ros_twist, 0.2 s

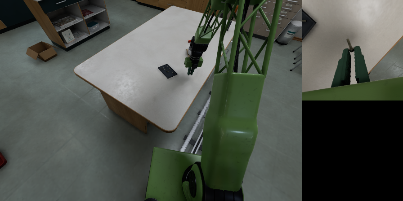R 759 44 52, -5 -1 -100, 25 -97 0, 10. Base. Head 10 55. Camera 11 207 724, 57 10 -82, 17 -98 0

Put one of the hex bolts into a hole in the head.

twist: {linear: {x: 0.029, y: -0.013, z: 0.009}, angular: {x: -0.02, y: 0.15, z: -0.20}}
gripper: {position: 0.000}
cmd_vel: {linear: {x: 0.000, y: 0.000}, angular: {z: 0.00}}
head: {pan: 0.00, tilt: 0.00}
